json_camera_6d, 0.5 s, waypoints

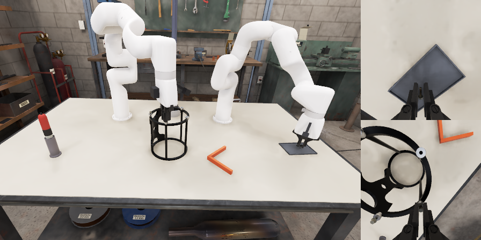R -58 -22 741, -2 89 46, 50 41 -76, 7. L 610 111 923, -3 88 47, -77 -33 55, 10. Camera 559, 3 -88 -46
{"right": {"position": [-0.058, -0.022, 0.741], "rotation": [0.867, -0.211, 0.451, 0.497, 0.411, -0.764], "gripper": 0.007}, "left": {"position": [0.610, 0.111, 0.923], "rotation": [-0.642, 0.344, -0.685, -0.766, -0.327, 0.554], "gripper": 0.010}}

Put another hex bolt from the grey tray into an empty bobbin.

{"right": {"position": [-0.058, -0.022, 0.741], "rotation": [0.867, -0.211, 0.451, 0.498, 0.411, -0.764], "gripper": 0.000}, "left": {"position": [0.608, 0.129, 0.930], "rotation": [-0.640, 0.344, -0.687, -0.768, -0.320, 0.555], "gripper": 0.010}}
